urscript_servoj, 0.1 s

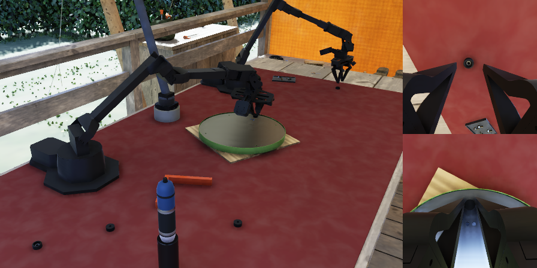R joints 63 53 43 16 61 -37, 312 134 42, -4 45 -89, 100 9 0, 15. L joints -33 28 85 0 67 -44, 456 724 46, 0 0 -100, -20 -98 0, 40. Camera 879 -1085 589, -50 75 -43, 83 55 0
servoj([1.1020, 0.9320, 0.7557, 0.2756, 1.0628, -0.6503]) # right
rq_move(195) # right
servoj([-0.5705, 0.4852, 1.4814, -0.0011, 1.1720, -0.7695]) # left
rq_move(100) # left

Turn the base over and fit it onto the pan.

rq_move(213) # right
servoj([-0.5728, 0.4937, 1.4915, -0.0011, 1.1519, -0.7719]) # left
rq_move(99) # left
